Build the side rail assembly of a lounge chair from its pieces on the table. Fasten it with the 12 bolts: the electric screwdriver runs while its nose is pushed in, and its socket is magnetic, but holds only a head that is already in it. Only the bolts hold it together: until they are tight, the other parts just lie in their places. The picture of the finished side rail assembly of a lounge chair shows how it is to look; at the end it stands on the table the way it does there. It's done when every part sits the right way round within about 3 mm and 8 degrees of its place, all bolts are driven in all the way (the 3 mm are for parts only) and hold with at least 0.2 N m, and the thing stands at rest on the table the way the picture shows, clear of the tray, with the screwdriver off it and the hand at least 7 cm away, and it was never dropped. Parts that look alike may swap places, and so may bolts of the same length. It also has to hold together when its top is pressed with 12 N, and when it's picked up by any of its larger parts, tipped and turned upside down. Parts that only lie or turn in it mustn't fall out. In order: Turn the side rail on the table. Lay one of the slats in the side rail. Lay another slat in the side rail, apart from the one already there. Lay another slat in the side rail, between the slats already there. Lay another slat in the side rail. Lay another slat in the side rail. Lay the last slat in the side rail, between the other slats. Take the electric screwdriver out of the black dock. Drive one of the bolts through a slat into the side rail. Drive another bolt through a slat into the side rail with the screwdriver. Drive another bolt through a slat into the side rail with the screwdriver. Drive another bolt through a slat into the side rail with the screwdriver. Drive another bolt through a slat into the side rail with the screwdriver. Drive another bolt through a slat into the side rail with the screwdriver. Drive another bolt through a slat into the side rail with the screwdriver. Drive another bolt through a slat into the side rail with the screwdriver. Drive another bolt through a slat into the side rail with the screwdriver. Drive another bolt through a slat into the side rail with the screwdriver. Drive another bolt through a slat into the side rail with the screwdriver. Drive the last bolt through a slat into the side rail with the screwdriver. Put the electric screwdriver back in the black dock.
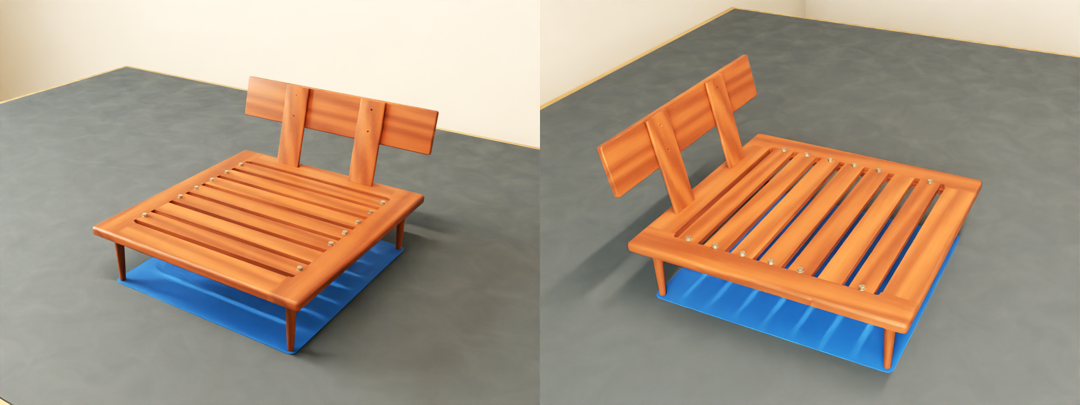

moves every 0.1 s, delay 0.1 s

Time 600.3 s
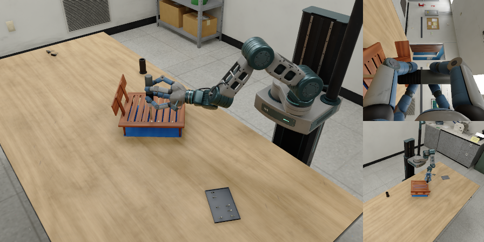C537 R463686549403500525518430569042t500469657i532500656m500530656r470500656e566632526

Rt499526488i467493482m494466480r540494474
Rt499526488i467493482m494466480r540494474
Rt499526488i467493482m494466480r540494474
Rt499526488i467493482m494466480r540494474
Rt499526488i467493482m494466480r540494474
Rt499526488i467493482m494466480r540494474
Rt499526488i467493482m494466480r540494474
Rt499526488i467493482m494466480r540494474
Rt499526488i467493482m494466480r540493474
Rt499526488i467493482m494466480r540493474
Ri467493481m494466480r540493474
Ri467493481m494466480r540493474
Ri467493481m494466480r540493474
Rt499526488i467493482m494466481r540493475
Rt499526488i467493482m494466481r540493475
Rt499526488i467493482m494466481r540493475
Rt499526488i467493482m494466480r540493474
Rt499526488i467493482m494466481r540493474
Rt499526488i467493482m494466481r540493474
Rt499526488i467493482m494466481r540493474
Rt499526488i467493482m494466481r540493474
Rt499526488i467493482m494466481r540493474
Rt499526488i467493482m494467481r540493474
Rt499526488i467492482m494467481r540493474
Rt499526488i467492482m494467481r540493474
Rt499526488i467492482m494467481r540493474
Rt499526488i467492482m494467481r540493474
Rt499526488i467492482m494467481r540493474
Rt499526488i467492482m494467481r540493474
Rt499526488i467492482m494467481r540493474
Rt499526488i467492482m494467481r540493474
Rt499526488i467492482m494467481r540493474
Rt499526488i467492482m494467481r540493474
Rt499526488i467492482m494467481r540493474
Rt499526487i467492482m494467481r540493474
Rt499526487i467492482m494467481r540493474
Rt499526488i467492482m494467481r540493474
Rt499526488i467492482m493467481r540493474
Rt499526488i467492482m493467481r540493474
Rt499526488i467492482m493467481r540493474
Rt499526488i467492482m493467481r540493474
Rt499526488i467492482m493467481r540493474
Rt499526488i467492482m493467481r540493474
Rt499526488i467492482m493467481r540493474
Rt499526488i467492482m493467481r540493474
Rt499526488i468492482m493467481r540493474
Rt499526487i468492482m493467481r540493474
Rt499526487i468492482m493467481r540492474
Rt499526488i468492482m493467481r540492474
Rt499526488i468492482m493467481r540492474
Rt499526488i468492482m493467481r540492474
Rt499526487i468492482m493467481r540492474
Rt499526487i468492482m493467481r540492474
Rt499526487i468492482m493468481r540492474
Rt499526488i468492482m493468481r540492474
Rt499526488i468492482m493468481r540492474
Rt499526488i468492482m493468482r540492474
Rt499526488i468492482m493468482r540492474
Rt499526488i468492482m493468482r540492474
Rt499526488i468491482m493468482r540492474
Rt499526488i468491483m493468482r540492474
Rt499526488i468491483m493468482r540492474
Rt499526488i468491483m493468482r540492474
R500495499500500499500t499526487i468491482m493468482r540492474
